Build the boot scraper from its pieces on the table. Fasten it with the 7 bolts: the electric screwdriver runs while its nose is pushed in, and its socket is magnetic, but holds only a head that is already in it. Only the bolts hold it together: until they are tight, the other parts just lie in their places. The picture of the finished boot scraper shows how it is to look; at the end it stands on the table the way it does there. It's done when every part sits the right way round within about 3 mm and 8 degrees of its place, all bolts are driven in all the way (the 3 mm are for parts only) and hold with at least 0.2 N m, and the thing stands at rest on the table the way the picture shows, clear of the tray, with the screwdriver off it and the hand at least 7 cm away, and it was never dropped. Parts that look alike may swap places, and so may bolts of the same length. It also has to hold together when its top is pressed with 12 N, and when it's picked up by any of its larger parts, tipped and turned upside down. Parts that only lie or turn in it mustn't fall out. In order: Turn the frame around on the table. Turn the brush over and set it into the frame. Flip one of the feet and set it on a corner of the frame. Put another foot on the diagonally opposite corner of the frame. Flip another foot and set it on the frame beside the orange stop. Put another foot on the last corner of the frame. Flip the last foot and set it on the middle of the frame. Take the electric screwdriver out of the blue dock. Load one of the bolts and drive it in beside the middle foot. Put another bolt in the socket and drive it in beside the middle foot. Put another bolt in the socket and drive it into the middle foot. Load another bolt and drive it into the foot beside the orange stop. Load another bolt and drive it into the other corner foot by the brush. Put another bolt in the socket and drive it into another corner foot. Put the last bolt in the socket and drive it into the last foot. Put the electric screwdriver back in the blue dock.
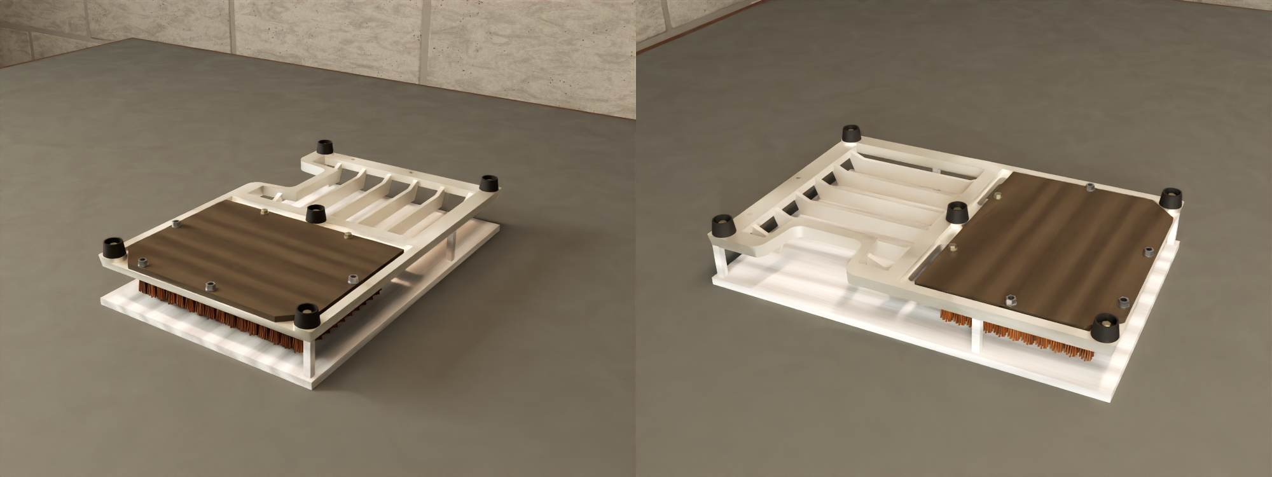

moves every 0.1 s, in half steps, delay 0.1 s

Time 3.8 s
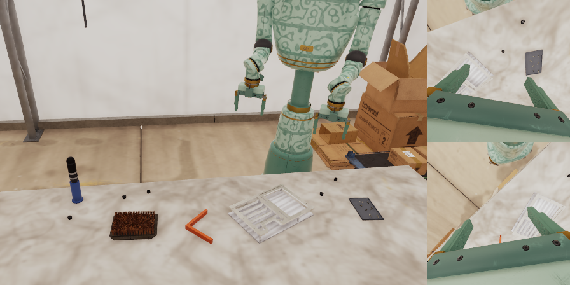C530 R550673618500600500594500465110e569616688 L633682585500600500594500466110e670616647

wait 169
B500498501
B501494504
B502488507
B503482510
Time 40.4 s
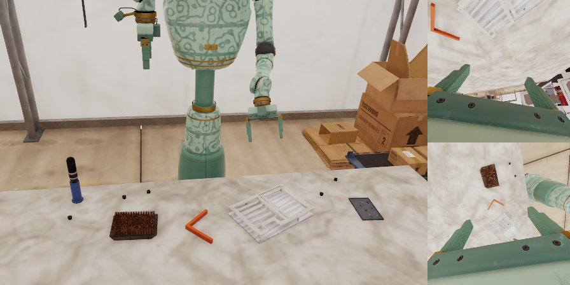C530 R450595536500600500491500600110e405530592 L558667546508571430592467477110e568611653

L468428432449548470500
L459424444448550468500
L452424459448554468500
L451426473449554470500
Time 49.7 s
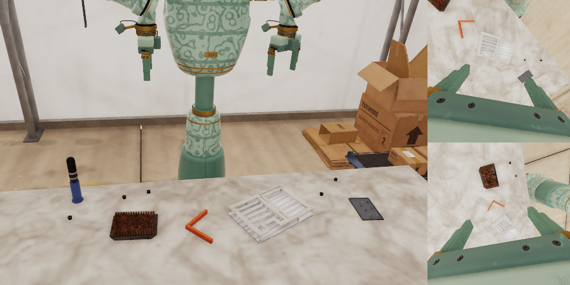C530 R450607536500600500491500600110e405544592 L566607556500600500578500562110e602540618

R500554502e500558500 L500554502e498550500
R500558502e500562500 L500560502e498556500
R500562502e500568500 L500564502e498562500
R500568502e500572500 L500566500e498568502
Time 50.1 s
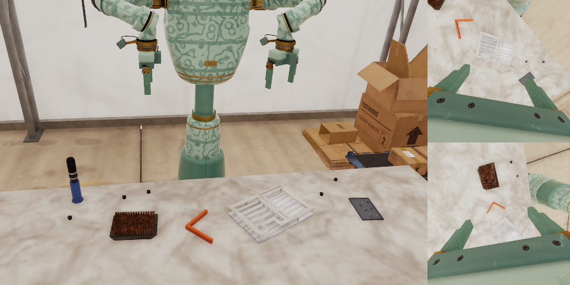C530 R450620536500600500491500600110e404557592 L566620556500600501578500562110e602552618

R502570500e500574500 L500570500e498572502
R500572500e500576500 L502574502e498574502
R500576502e498580500 L500574500e498576502
R500578502e498582498 L500576502e498578502
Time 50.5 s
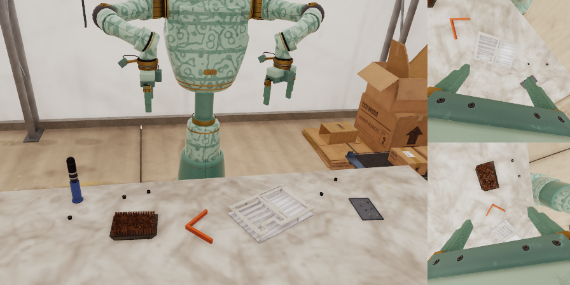C530 R450636536500600500491500600110e404574592 L566636556500600500578500562110e603569617

R500578502e497582495 L500578502e500578500
R500578500e495582493 L500578502e500578498
R502578500e492582490 L500578500e503578497
R502576500e488582487 L500576500e505576495
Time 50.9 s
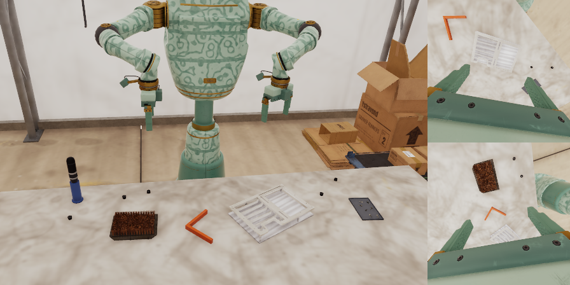C530 R450654536500600500491500600110e405592592 L566653556500600500578500562110e603586617

R500574500e485580484 L500574502e510576494
R500572502e480580481 L500572502e512574490
R500570502502500500500e477580476 L500570500e515570487
R500568500e473578474 L500568500e519568486
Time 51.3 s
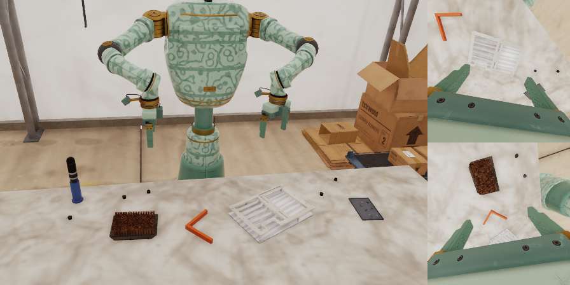C530 R450670536500600501491499600110e405608592 L566670556500600500578500562110e603601617

R500564500e468576468 L500564500e522566482
R500558500e464574468 L500558502e527562479
R500554500e461570463 L500554502e529558478
R502548500e460566460 L500548500e532554476
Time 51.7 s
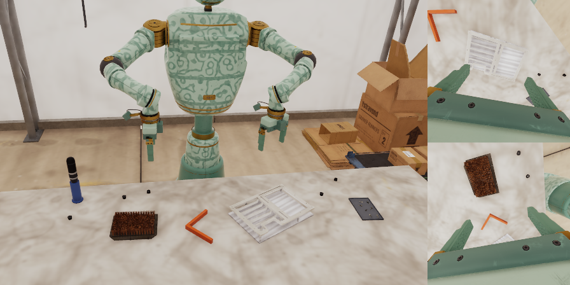C530 R450683536501600501491499600110e405622593 L566683556500600500578500562110e604614617

R502544500e456564458 L500544500e532548474
R500538500e456558458 L498538500e535542473
R500530500e454552457 L498530500e535538473
R500524500e456546458 L500524502e534532475
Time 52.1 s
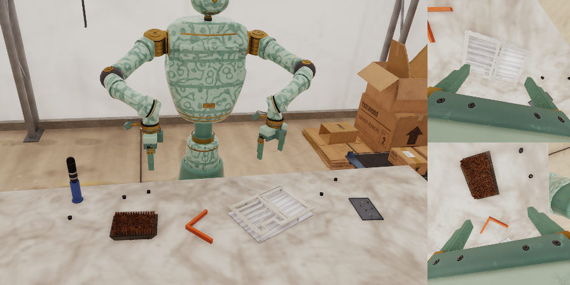C530 R450692536501600501491499600110e404631592 L566692556499600500578501562110e605623616

R502518500e458538458 L502518502e532524474
R502512500e462530461 L500512502e528516475
R500504500500500500500e465522464 Le523508478
Re468514468 Le520502482
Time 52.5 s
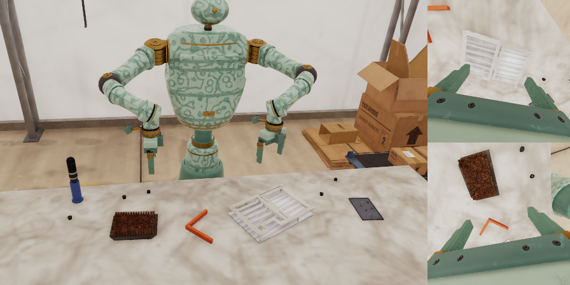C530 R450695536500600501491499600110e402636590 L566695556500600500578500562110e607626615

Re470510469 Le518500483
Re470512469 Le518504482
Re470512469 Le520504482
Re470512469 Le520504482
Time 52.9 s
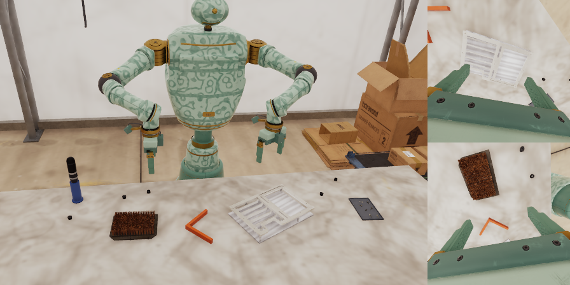C530 R450695536501600500491500600110e402636591 L566694556500600500578500562110e607626615

hold
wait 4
L500500500
hold
hold
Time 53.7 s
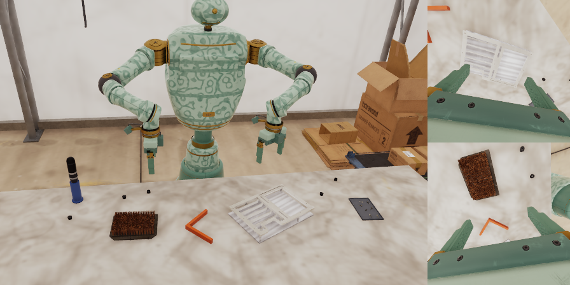C530 R450695536500600501491499600110e402636591 L566694556500600500578500562110e606626615

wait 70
L500498502
R500498500e497506497
hold
R500496502e495512497 Le505510497
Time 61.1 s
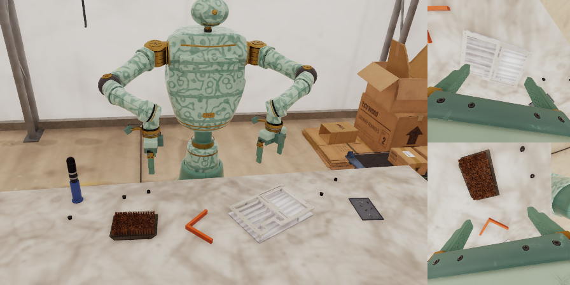C530 R450695536500600501491499600110e402637590 L566695556500600500578500562110e607627615

hold
Re495514495 L500498502e507514497
Re495516493
Re493520492
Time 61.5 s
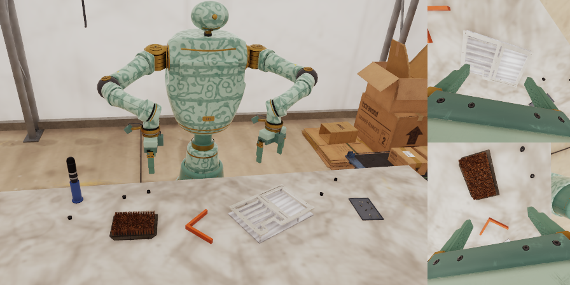C530 R450695537500600501491499600110e401640589 L566695556500600500578500562110e608630615

Re495516493
Re495518493 Le507514495
Re494520490 Le507516495
Re494522490 Le507520495
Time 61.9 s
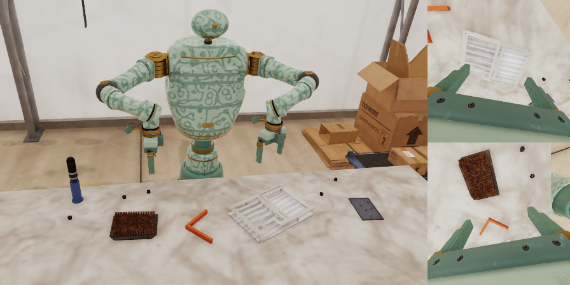C530 R450694536500600500491500600110e399644588 L566694556500600500578500562110e610634614

Re496520491 Le507520495
Re496522491 Le507520495
Re496522489 Le508522493
Re496522489 Le508522493
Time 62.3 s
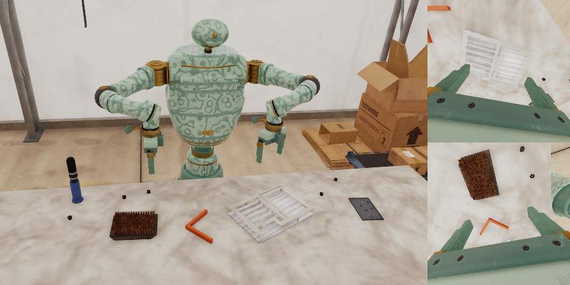C530 R450694536501600500491500600110e398649586 L566694556500600500578500562110e612638613

R500498500e496522489 Le508522493
Re496524489 Le506522493
Re497524487 Le506522493
Re498522489 Le506522493
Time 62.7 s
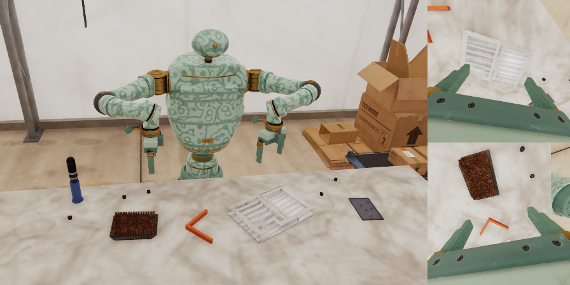C530 R450694536501600500491500600110e397654584 L566694556500600500578500562110e613643611

Re498520489 Le506520493
R500500502e498520489 Le504520493
Re498520489 Le504520493
Re500518490 Le504518493
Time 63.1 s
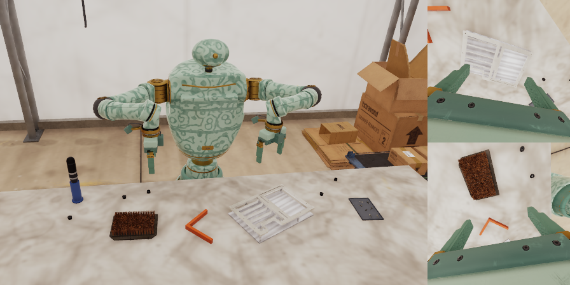C530 R450694536501600500491500600110e397659581 L566694556500600500578500562110e614648610

Re500516490 Le504518493
hold
Re502516492 Le501516494
R500500502 L500500502
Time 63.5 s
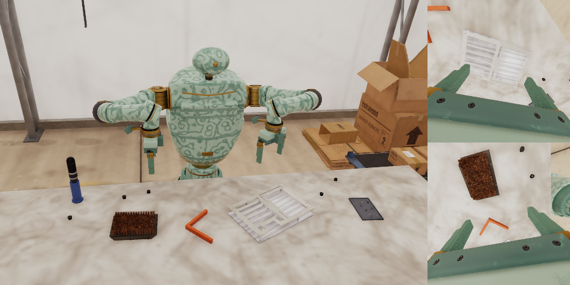C530 R450694536501600500491500600110e397661580 L566694556500600500578500562110e615651609

Re500516490 Le501516494
hold
R500502500 Le501512494
L500498500
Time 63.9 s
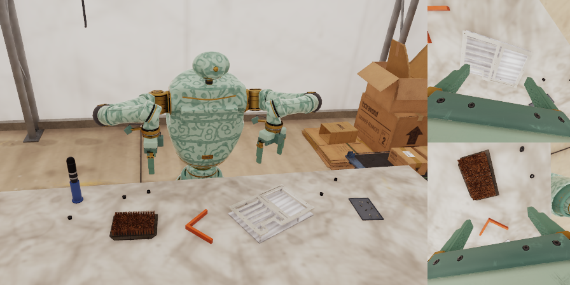C530 R450694536501600500491500600110e397664578 L566694556500600500578500562110e615653608

hold
hold
hold
hold
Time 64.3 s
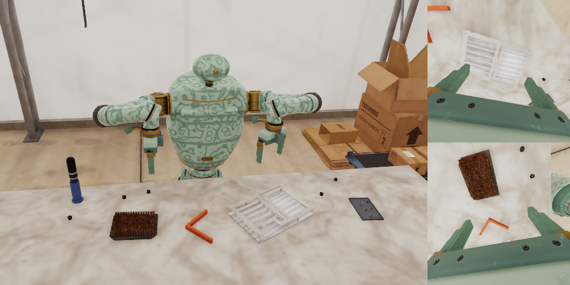C530 R450694536501600500491500600110e397665578 L566694556500600500578500562110e615654608

hold
hold
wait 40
E498498
E485483
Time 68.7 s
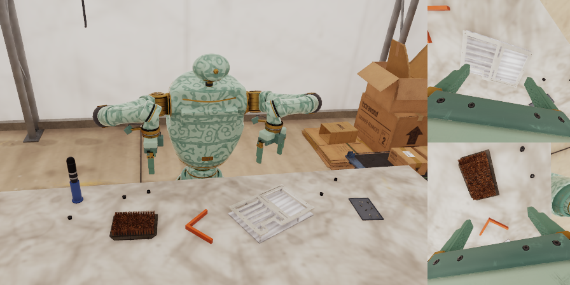C530 R450695536501600501491499600110e397665578 L566695556500600500578500562110e615654608

E465460
E450442
E452445
hold
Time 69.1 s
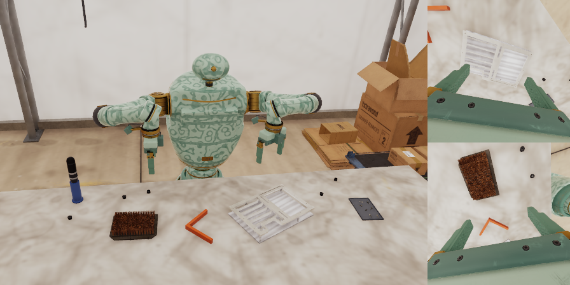C530 R450695536501600501491499600110e397665578 L566695556500600500578500562110e615654608

hold
R500500502
hold
hold
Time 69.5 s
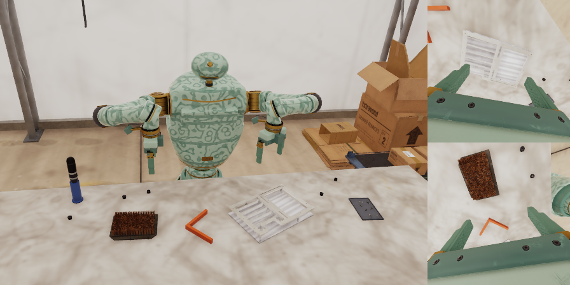C530 R450695536501600501491499600110e397665578 L566695556500600500578500562110e615654608

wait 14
L500502500
L498512496
L494530488500500500484
L490552476500502500500
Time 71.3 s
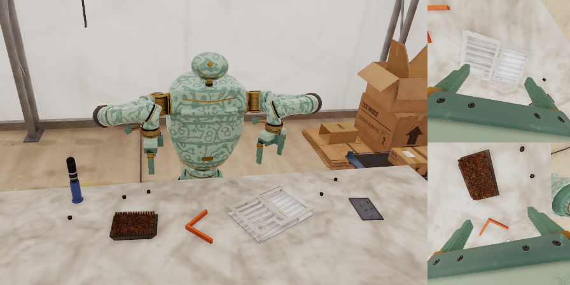C530 R450695536501600501491499600110e397665578 L566697555500600500578500562110e615656606

L488570466
L484582460500504500500
L484590458
L482592456498504500500
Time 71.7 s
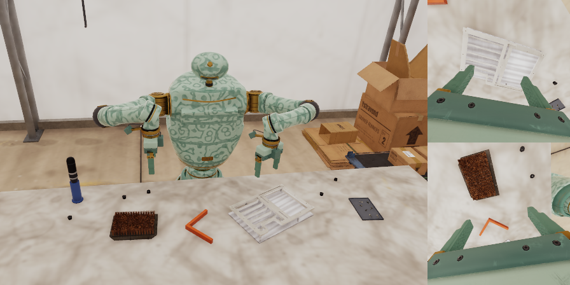C530 R450695536500600501491499600110e397665578 L563713547500600501580499560094e610665600

L482592456498504500500
L484590458498504500500
L488584464498504500500
L490570472
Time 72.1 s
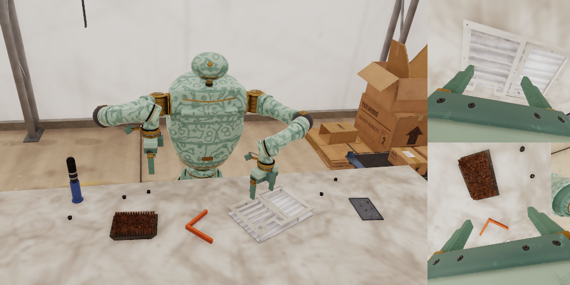C530 R450695536500600501491499600110e397665578 L559733538500600501581499558094e603675594

L492554482498502500500
L496538490
L498522496
L500510500
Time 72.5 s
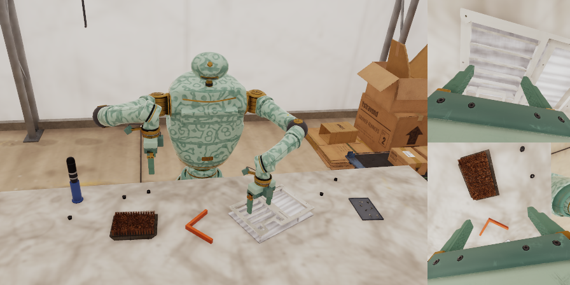C530 R450695536500600501491499600110e397665578 L558744534500600501582499557094e600680592

hold
L500500500
hold
hold
hold
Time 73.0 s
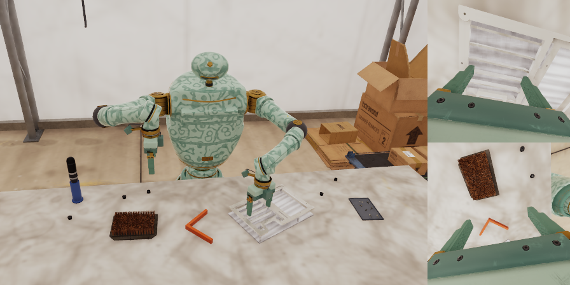C530 R450695536501600501491499600110e397665578 L558745534500600500582500557094e600681592

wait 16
L500500502
L500502502
L500504500
L500508500
L500510500
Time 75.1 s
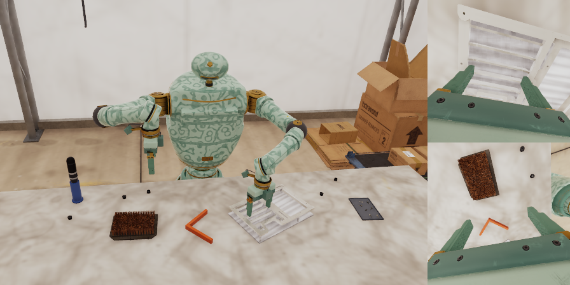C530 R450695536501600501491499600110e397665578 L558746534500600500582500557094e600682592

L500510502
L500508502
L500508500
L500510500
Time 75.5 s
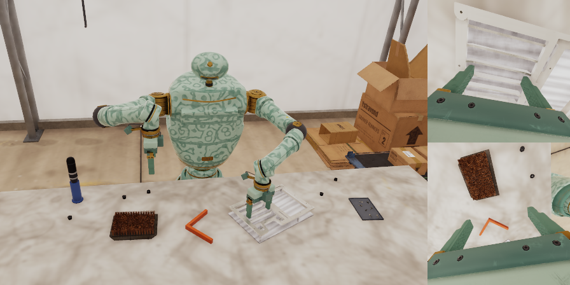C530 R450695536501600501491499600110e397665578 L558748534500600500582500557094e600683592

L500510502
L500510502e500514502
L500510500
L500510500
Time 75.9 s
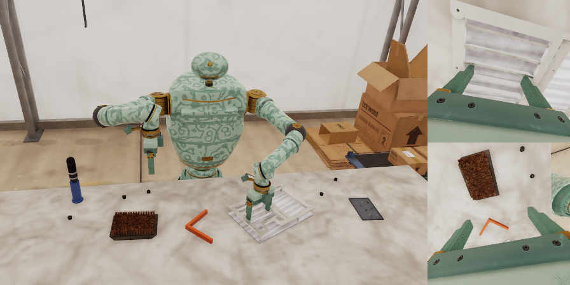C530 R450695536501600501491499600110e397665578 L558751534500600500582500557094e599685592

L500508500
L500504502
hold
L500500502
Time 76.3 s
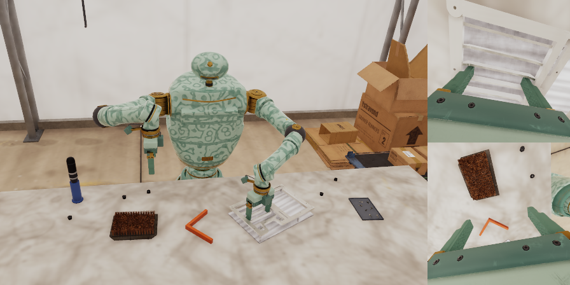C530 R450695536501600501491499600110e397665578 L558752534500600500582500557094e599686592

hold
hold
L500498500
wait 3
L500498500500496500500
L500498500500490500500
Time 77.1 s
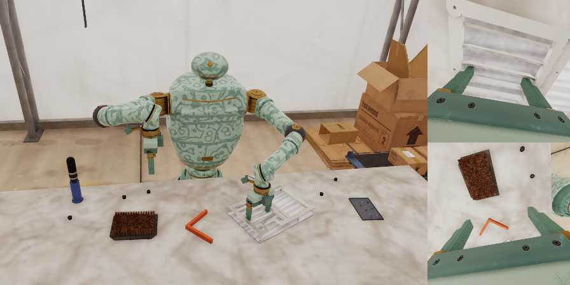C530 R450695536501600501491499600110e397665578 L558752534500600500582500557094e599686592

L502498498500482500500
L504500496500476500500
L506500492500466500500
L508500492500456500500
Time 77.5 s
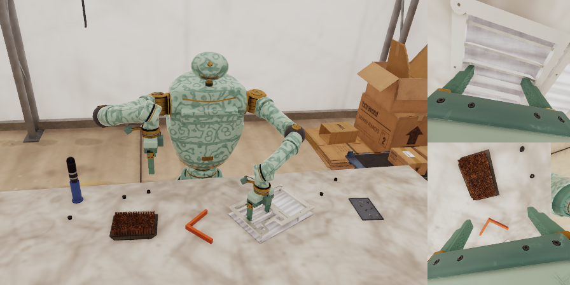C530 R450695536501600501491499600110e397665578 L558752533500600500576500564094e598686592

L510500494500450500500
L510500496500444500500
L510500496500442500500
L512500496500440500500
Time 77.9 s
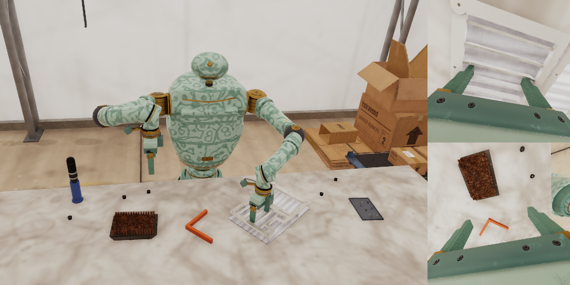C530 R450695536501600501491499600110e397665578 L559752532500600501561499579094e598687592

L514500498500438500500
L514500498500438500500
L514500500498440502500
L512500502498442500500
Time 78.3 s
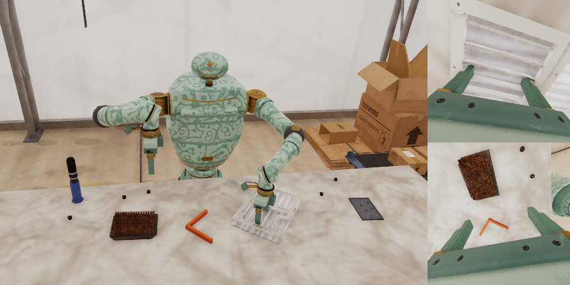C530 R450695536501600501491499600110e397665578 L562752531500600501538499593093e599688592

L512500504500440500500
L512500504498440500500
L514500506498442500500
L514500506500440500500
